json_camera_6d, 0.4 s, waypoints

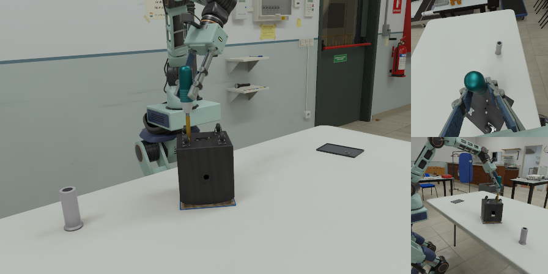R -48 -121 916, -33 92 -19, -77 -14 62, 35. Base. Camera 1216, -5 -96 -28
{"arm": {"position": [-0.048, -0.121, 0.916], "rotation": [-0.541, -0.351, -0.764, -0.775, -0.145, 0.615], "gripper": 0.035}, "base": [0.000, 0.000, 0.000]}

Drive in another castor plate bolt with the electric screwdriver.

{"arm": {"position": [-0.055, -0.138, 0.911], "rotation": [-0.548, -0.340, -0.765, -0.773, -0.143, 0.618], "gripper": 0.025}, "base": [0.000, -0.001, 0.000]}
